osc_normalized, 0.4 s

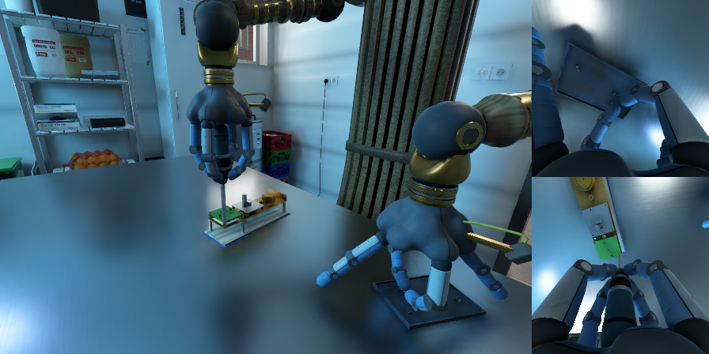R 711 44 183, 1 0 -100, 77 63 1, 24, tips 0 -21 178, 21 0 178, 0 23 178, -23 -1 178. L 539 394 19, 0 0 -100, 65 76 0, 8, tips 0 14 163, 146 0 158, 0 -13 163, -146 0 157. Base. Camera 945 519 345, -57 -76 -32, -80 60 1

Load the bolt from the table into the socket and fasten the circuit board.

[-0.001, 0.000, -0.031, 0.000, 0.000, 0.000, 0.90, 0.000, -0.006, 0.000, 0.000, 0.000, 0.000, 0.000, 0.000, 0.000, 0.000, 0.000, 0.000, 0.000, 0.000, 0.000, 0.000, 0.000, 0.000, 0.92, 0.000, 0.000, 0.000, 0.000, 0.000, 0.000, 0.000, 0.000, 0.000, 0.000, 0.000, 0.000, 0.000, 0.000, 0.000]
